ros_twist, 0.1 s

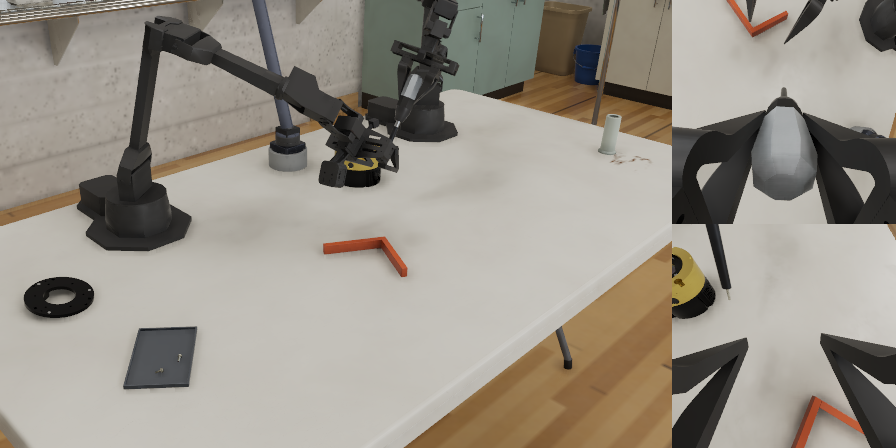R 402 -92 142, 4 70 -72, 99 4 10, 66. L 335 63 246, -3 -47 -88, -91 -35 22, 33. Camera 1310 -1138 703, -63 63 -45, 70 71 2

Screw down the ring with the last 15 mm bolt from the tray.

right_twist: {linear: {x: 0.111, y: -0.200, z: -0.015}, angular: {x: -0.21, y: -0.32, z: 0.02}}
right_gripper: {position: 0.066}
left_twist: {linear: {x: -0.152, y: -0.061, z: 0.028}, angular: {x: 0.65, y: -0.37, z: -1.29}}
left_gripper: {position: 0.029}
